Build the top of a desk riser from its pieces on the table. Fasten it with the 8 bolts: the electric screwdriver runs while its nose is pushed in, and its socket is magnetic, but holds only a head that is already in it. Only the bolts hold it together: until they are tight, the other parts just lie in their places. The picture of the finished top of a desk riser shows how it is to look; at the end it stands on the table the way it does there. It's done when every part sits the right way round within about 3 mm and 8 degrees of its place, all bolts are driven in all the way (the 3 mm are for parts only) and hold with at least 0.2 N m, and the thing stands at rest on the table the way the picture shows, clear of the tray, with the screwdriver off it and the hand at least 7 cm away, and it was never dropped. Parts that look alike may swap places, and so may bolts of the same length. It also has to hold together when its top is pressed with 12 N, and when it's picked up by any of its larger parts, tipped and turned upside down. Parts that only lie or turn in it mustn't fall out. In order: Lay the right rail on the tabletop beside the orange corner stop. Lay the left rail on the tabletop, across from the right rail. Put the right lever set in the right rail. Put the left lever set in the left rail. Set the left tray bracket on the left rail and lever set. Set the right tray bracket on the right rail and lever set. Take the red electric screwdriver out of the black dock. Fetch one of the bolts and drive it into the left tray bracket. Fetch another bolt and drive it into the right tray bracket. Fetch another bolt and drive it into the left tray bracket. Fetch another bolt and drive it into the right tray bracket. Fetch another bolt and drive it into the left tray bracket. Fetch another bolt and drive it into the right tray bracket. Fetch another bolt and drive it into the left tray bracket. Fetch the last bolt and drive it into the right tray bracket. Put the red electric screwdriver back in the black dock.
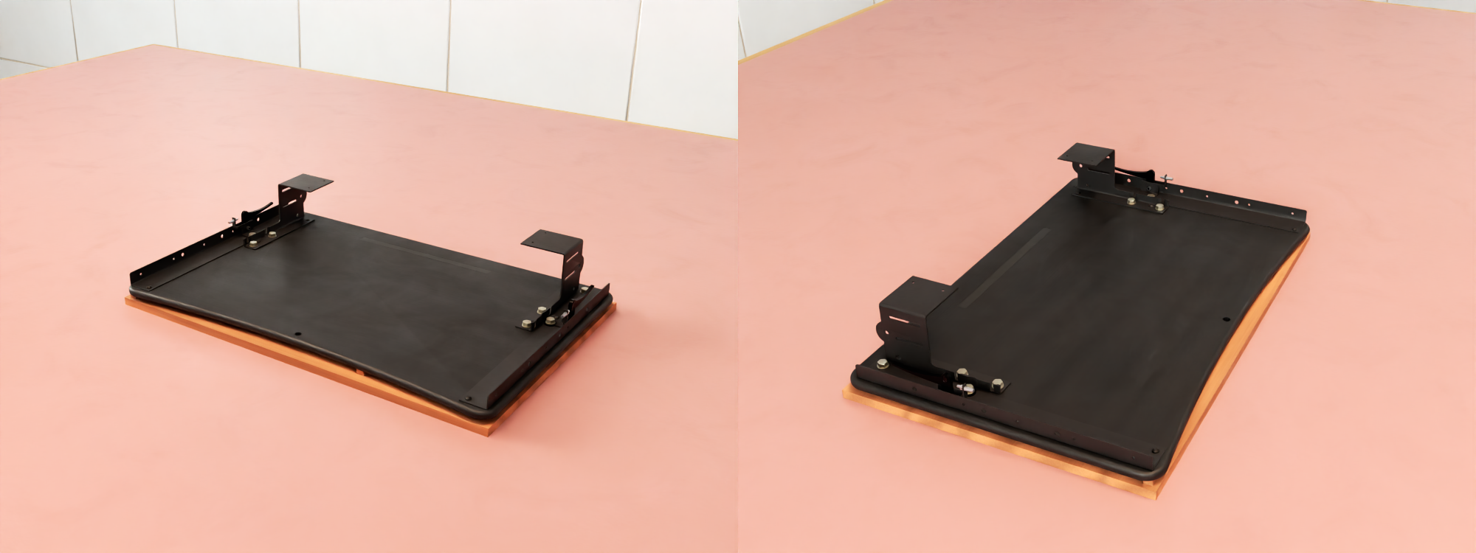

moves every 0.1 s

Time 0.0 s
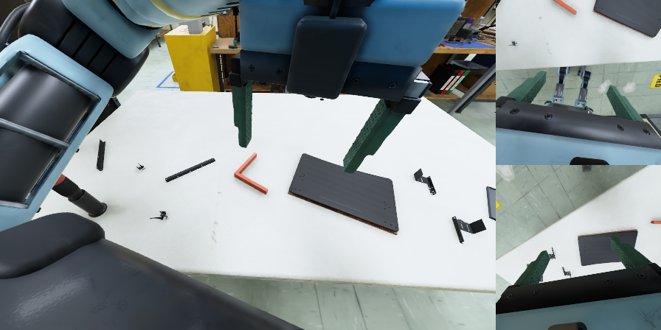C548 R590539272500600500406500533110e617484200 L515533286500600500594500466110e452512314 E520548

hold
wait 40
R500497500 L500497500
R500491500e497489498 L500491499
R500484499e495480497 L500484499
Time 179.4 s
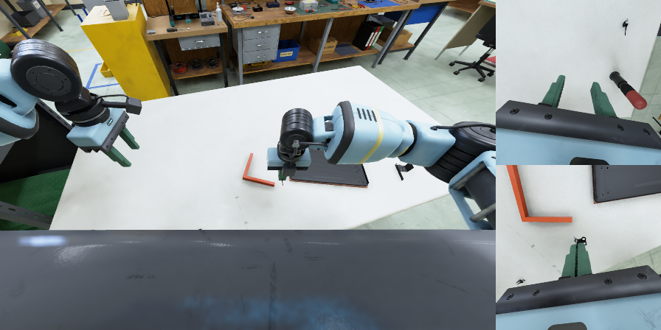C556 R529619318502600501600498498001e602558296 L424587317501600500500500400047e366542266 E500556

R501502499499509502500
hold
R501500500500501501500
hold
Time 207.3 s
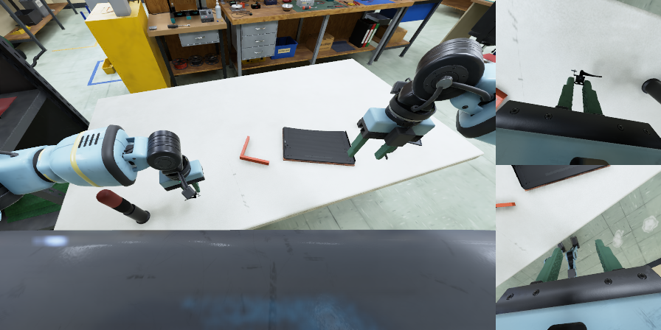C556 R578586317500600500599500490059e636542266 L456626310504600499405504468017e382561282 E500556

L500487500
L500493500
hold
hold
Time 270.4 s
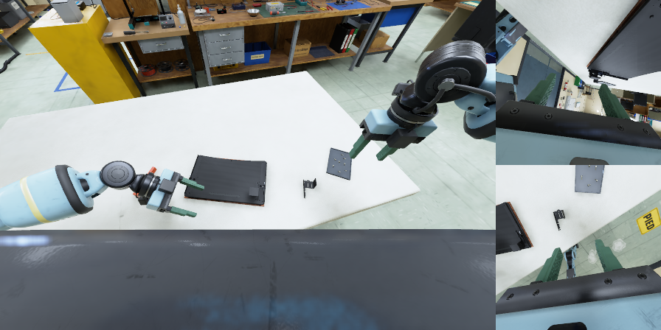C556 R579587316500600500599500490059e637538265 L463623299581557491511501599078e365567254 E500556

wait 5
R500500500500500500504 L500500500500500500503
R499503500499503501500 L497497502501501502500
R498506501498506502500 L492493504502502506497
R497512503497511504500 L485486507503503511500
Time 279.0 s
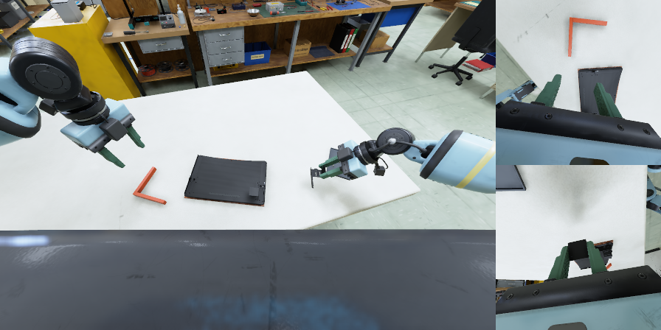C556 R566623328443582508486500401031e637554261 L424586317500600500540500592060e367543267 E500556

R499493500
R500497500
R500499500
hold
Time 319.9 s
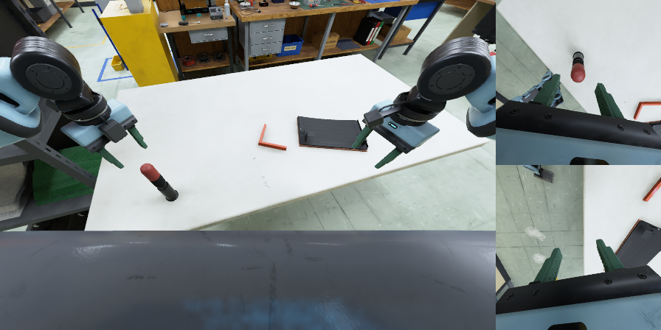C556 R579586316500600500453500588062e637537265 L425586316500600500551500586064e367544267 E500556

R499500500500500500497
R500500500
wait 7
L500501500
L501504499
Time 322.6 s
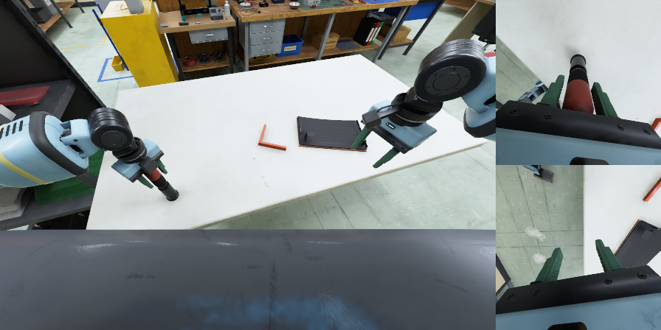C556 R579587316500600500453500588060e636537265 L428617316501600500550500587050e368556267 E500556

hold
L500499500500500500503
hold
L500500500500500500460
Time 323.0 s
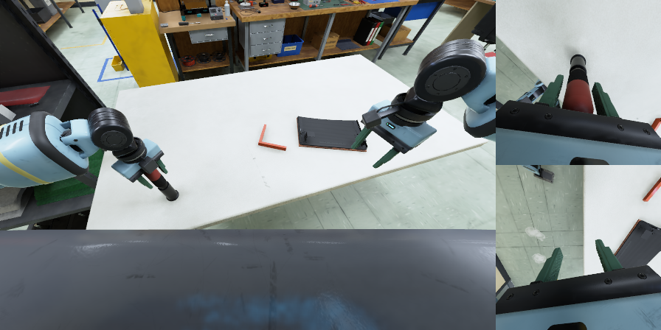C556 R579587316500600500453500588060e636537265 L428617316501600500550500587053e368556267 E500556

L500500500500500500460
L500500500500500500460
L501500501500500500464
hold
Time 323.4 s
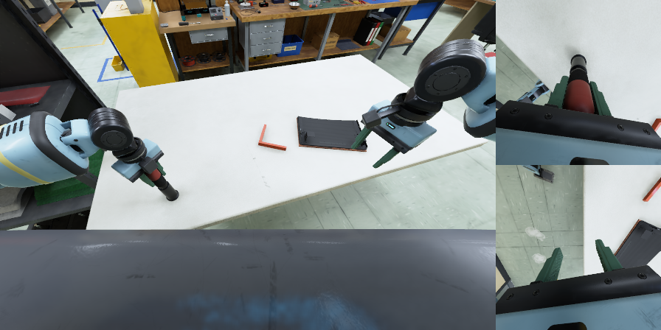C556 R579587316500600500453500588060e637537265 L428617316500600500550500587036e368556267 E500556

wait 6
L501499501
L501498501
L501493501
L501486501e498491500
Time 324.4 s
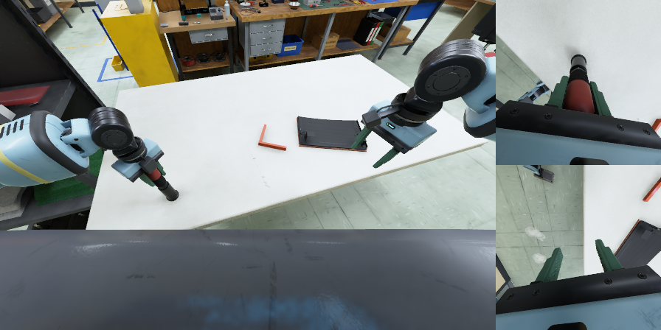C556 R579587316500600500453500588060e637537265 L428616316500600499550500587036e369555267 E500556

L500478500
L499469500
L498462500
L498456499
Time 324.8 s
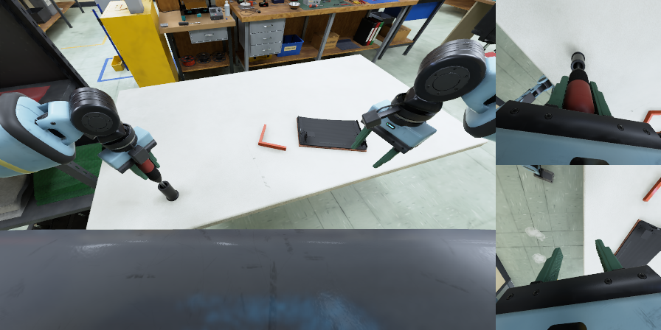C556 R579587316500600500453500588060e637537265 L428603316500600500550500587036e368550267 E500556

L499458499
L500464500
L500473500
L500482500
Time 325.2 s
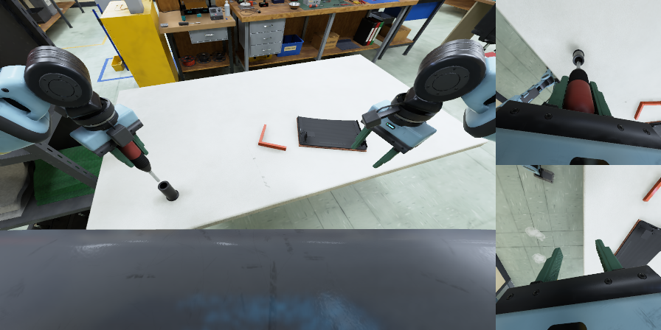C556 R579587316500600500453500588060e636537265 L427587316500600500550500586036e368545268 E500556

L501491500
hold
L500499500
hold
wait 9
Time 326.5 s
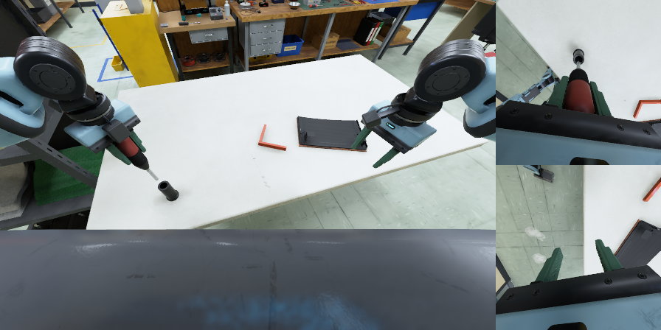C556 R579587316500600500453500588060e636537265 L427585316500600500550500586036e368545269 E500556

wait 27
B502498500
B504494500
B506491500
B509488500
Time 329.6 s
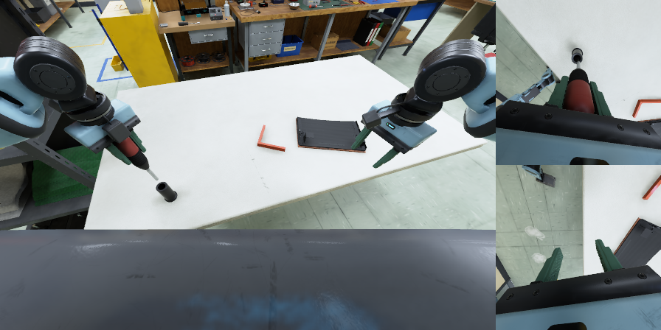C556 R580587316500600500453500588060e638537266 L427585316501600500550500586036e369545269 E500556

B511485500
B513483500
B514480500
B516478500
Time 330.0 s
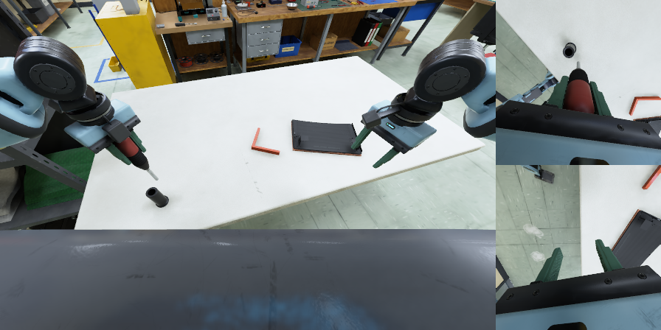C556 R579587316500600500453500588060e637537265 L427585316500600500550500586036e368545269 E500556

B518475500
B520473500
B522471500
B523469499
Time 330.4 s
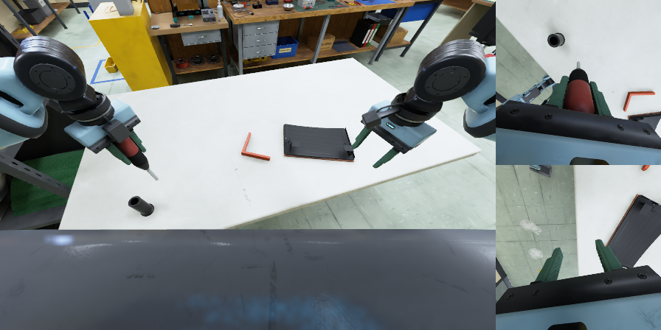C556 R579587316500600500453500588060e637537265 L427585316500600500550500586036e368545269 E500556

B524467499
B525466500
B526465500
B527463500
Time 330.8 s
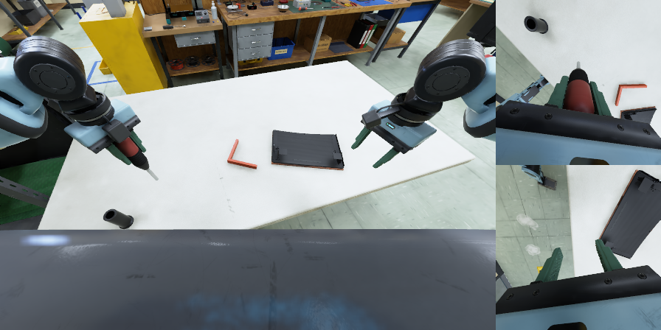C556 R579587316500600500453500588060e636537265 L427585316500600500550500586036e368545269 E500556

B528462500
B528462500
B528462500
B528461500
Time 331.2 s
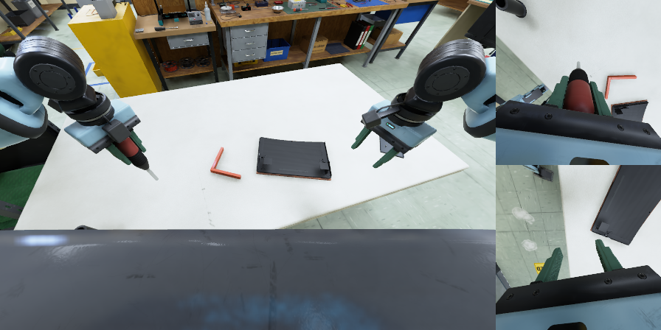C556 R579587316500600500453500588060e638537267 L427585316500600500550500586036e370545270 E500556

B528461500
B528462499
B528462499
B528463500
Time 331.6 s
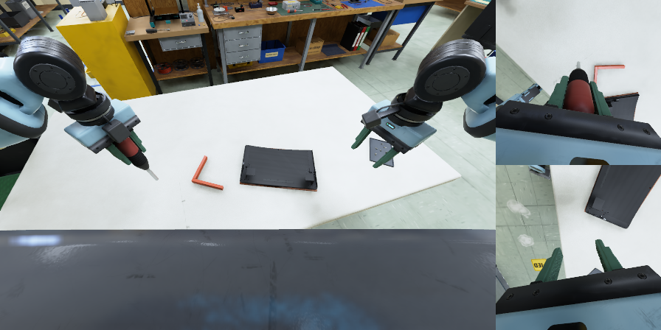C556 R579587316500600500453500588060e638537267 L427585316500600500550500586036e370545270 E500556

B527464500
B525465500
B524466500
B523468500
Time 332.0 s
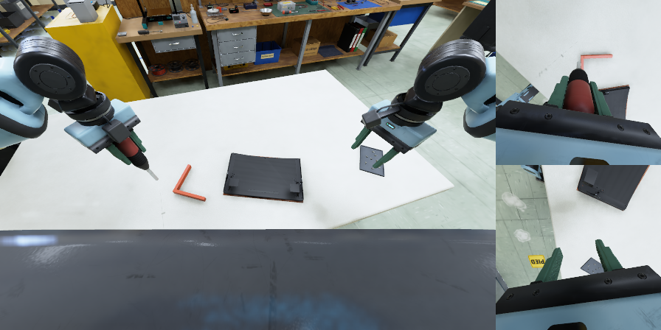C556 R579587316500600500453500588060e638537266 L427585316500600500550500586036e370545270 E500556

B522470500
B521473500
B519475500
B517477500
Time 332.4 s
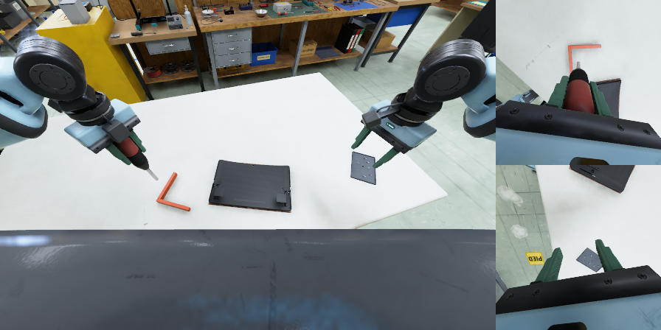C556 R579587316500600500453500588060e638537266 L427585316500600500550500586036e369545269 E500556

B515479500
B513482500
B511484499
B509487499
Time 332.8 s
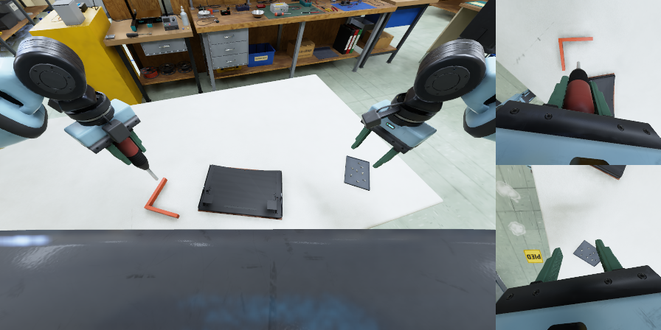C556 R579587316500600500453500588060e636537265 L427585316500600500550500586036e368545268 E500556

B507491500
B505494501
B503496500
hold
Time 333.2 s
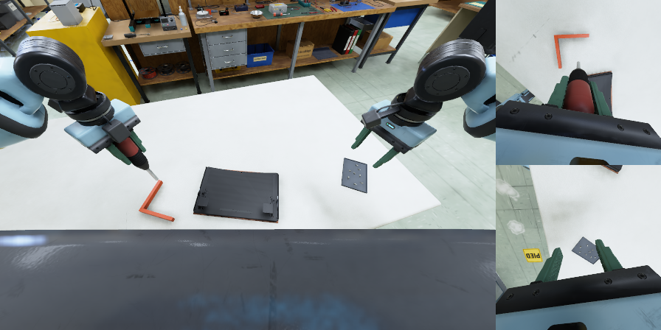C556 R579587316500600500453500588060e637537265 L427585316500600500550500586036e368545268 E500556

hold
hold
hold
hold
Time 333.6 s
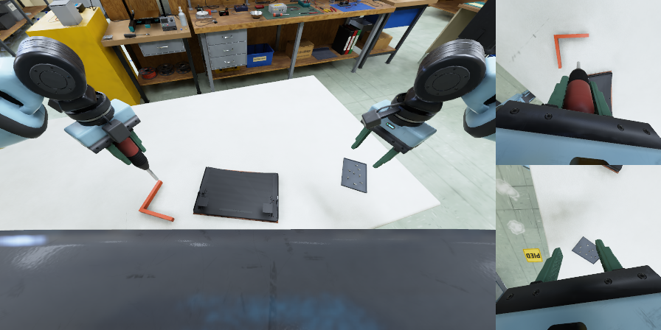C556 R579587316500600500453500588060e637537265 L427585316500600500550500586036e368545269 E500556

hold
hold
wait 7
R500500500500500500503
R503504501500501500500 L504498499500502500500
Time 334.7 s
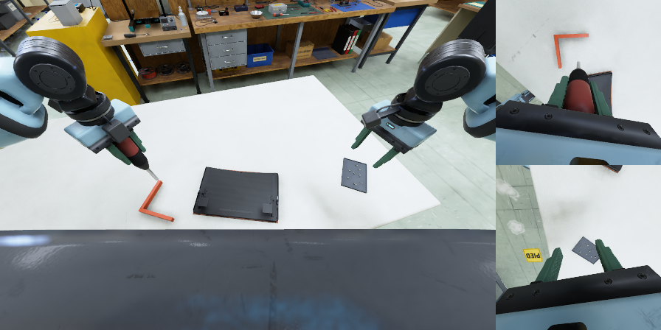C556 R579587316500600500453500588060e637537265 L427585316500600500550500586036e368545269 E500556

R506508503500503500488 L508496498500506500500
R511516505500505500500 L515494497500511500500
R516524507500507500483 L523493495500515500500
R521531509500509500500 L530491494500520500500
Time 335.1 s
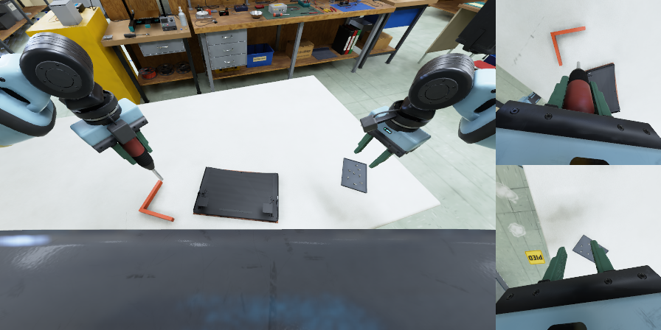C556 R584594319500600500460500591041e638540264 L434584315500600500563500578036e371545273 E500556

R524535512500511500490 L535488493500524500500
R525538512501511500500 L537487494500525500500
R525541511501511500491 L537486493499525500500e523489525
R526541511500512500500 L537486492499526499500e523479523
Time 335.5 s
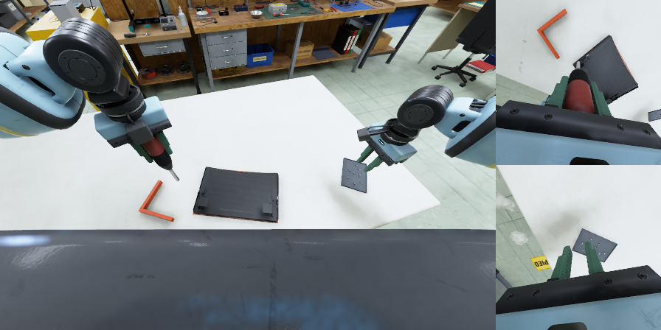C556 R595611324500600500475500597022e638545261 L450579311500600499587500549036e380542284 E500556

R526539512500512500491e499509501 L537486492500526499500e524478521
R525539511501511500500 L536487492500525500500
R523537511501510500496 L535487493500524500500e528486519
R518537508500508500500 L531490493499522500500
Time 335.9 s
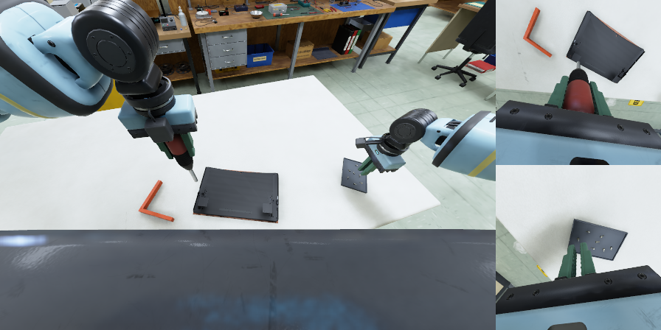C556 R606628329500600500493500600009e637550263 L466573308500600499599500512036e392535293 E500556

R513532506501506500500 L526490495500519499500
R507526503501504499500 L518493496500513499500
R502519501 L511495497500508500500
R500512500500501500500 L505497498500504500500
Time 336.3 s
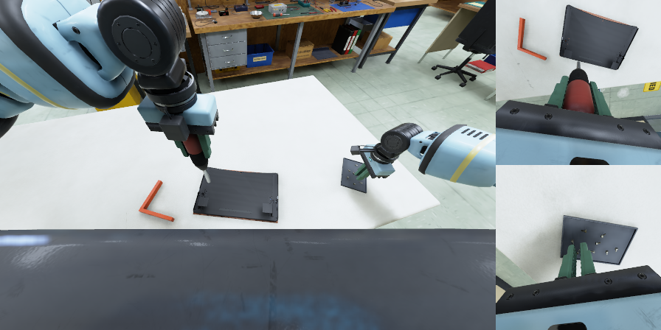C556 R609640331500600500499500600009e635554265 L474571306500600499599500490036e400533298 E500556

R501508500
R500503501
L500499500
hold
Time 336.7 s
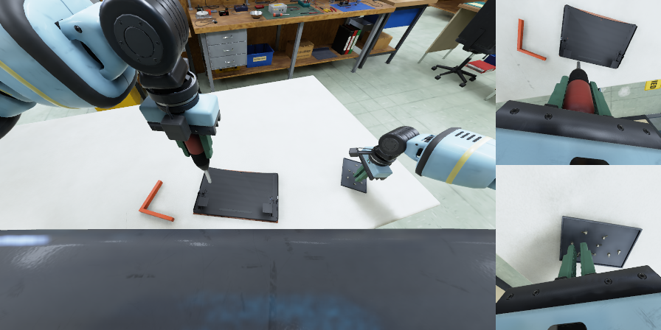C556 R609642331500600500500500600009e635555265 L475570306500600499599500489036e400533298 E500556

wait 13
R501501499
R502503497500499500500
R503506495
R505509493500499500500
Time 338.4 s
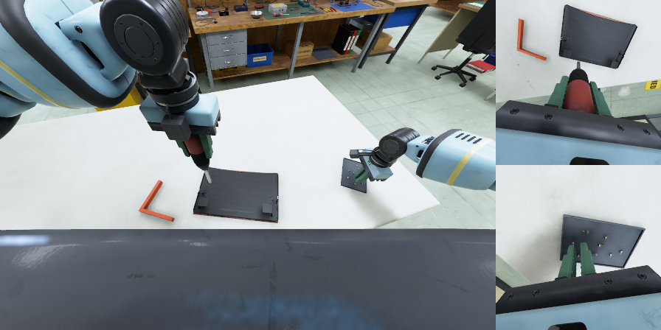C556 R610644329500600500499500600009e635556265 L475570306500600499599500489036e400533298 E500556

R506510493
R504509495
R502507498
R500505499500499500500
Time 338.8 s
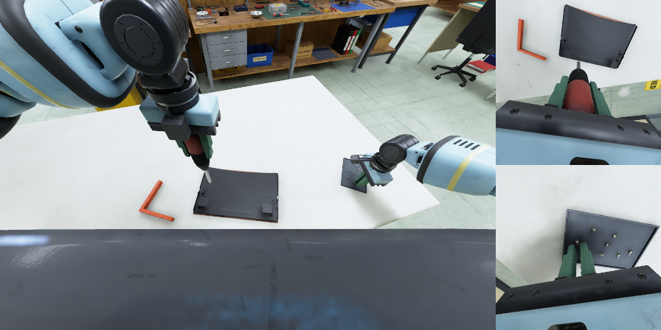C556 R612648327500600500498500600009e636557264 L475570306500600499599500489036e400533298 E500556

hold
R500501500
hold
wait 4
R500501500
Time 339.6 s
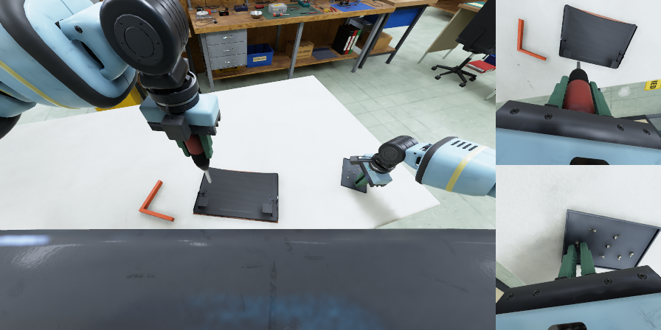C556 R612648327500600500497500600009e635557264 L475570306500600499599500489036e400533298 E500556

R500503501501500500503
R500503501500500500503
R500501500500500500495
hold
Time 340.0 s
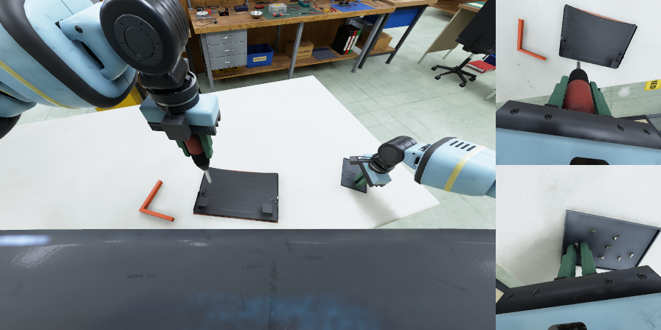C556 R612649328500600500497500600004e635558264 L475570306500600499599500489036e400533298 E500556

hold
R501501500500500500495
hold
hold
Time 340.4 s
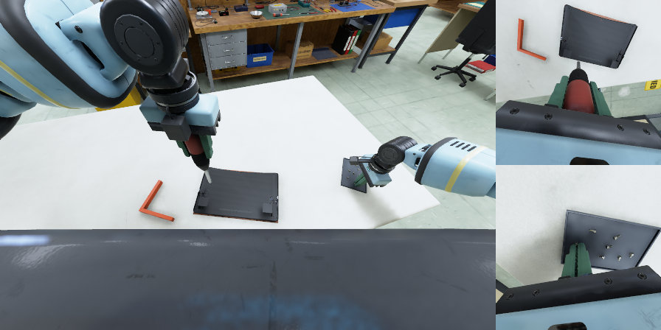C556 R612649328500600500497500600002e635558264 L475570306500600499599500489036e400533298 E500556

hold
hold
R500501500
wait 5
R500500500
R500499500
R501493500
R501486500
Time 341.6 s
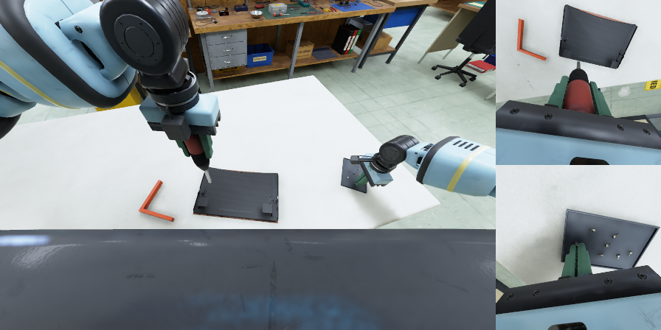C556 R612647327500600501497499600002e636557263 L475570306500600499599500489036e400533298 E500556

R500480500e504489497
R500475499
R500474500
R500476500
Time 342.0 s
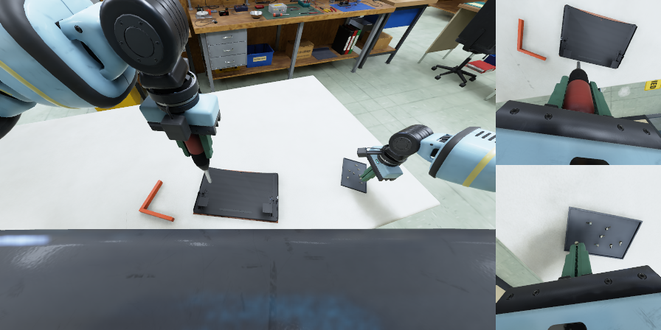C556 R612636327500600501497499600002e638552261 L475570306500600499599500489036e400533298 E500556

R500482500
R500488500
R500495499
R500498500
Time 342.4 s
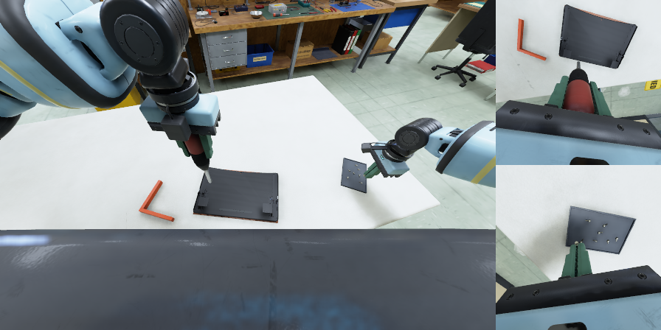C556 R612632327500600501497499600002e639551260 L475570306500600499599500489036e400533298 E500556

hold
hold
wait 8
R496500498500501502500
R490499495501502504500
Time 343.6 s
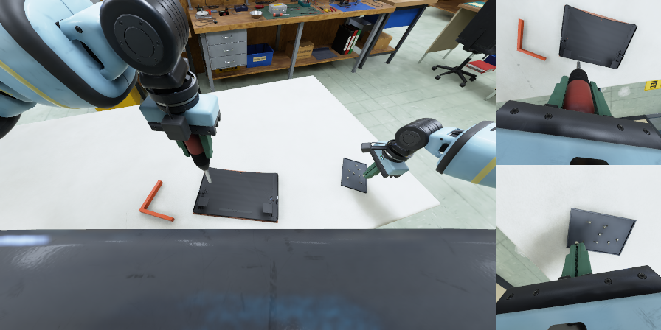C556 R611632327498600501498499600002e639551260 L475570306500600499599500489036e400533298 E500556

R480497489502503509500
R470496483503505513500
R462494479504506517500
R456493476505507520500
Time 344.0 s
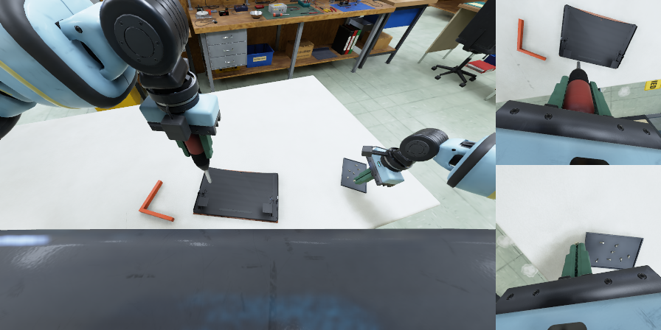C556 R597630319478597507507494600002e642550253 L475570306500600499599500489036e400533298 E500556

R454491475506508522500
R453490474506508522500
R453489474505508522500
R454489474505508522500
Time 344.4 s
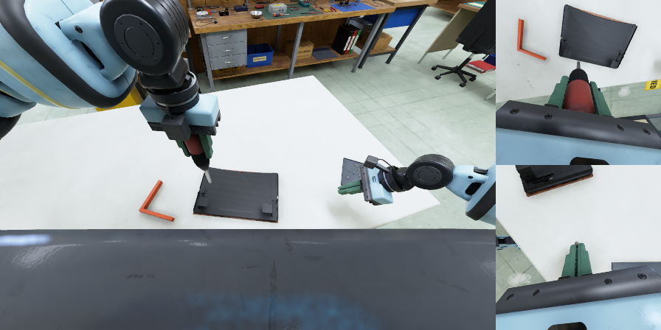C556 R576625308449584520522491597002e645549241 L475570306500600499599500489036e400533298 E500556

R455489474505507522500
R455489474506507522500
R455489475506508522500
R456490476505508521500
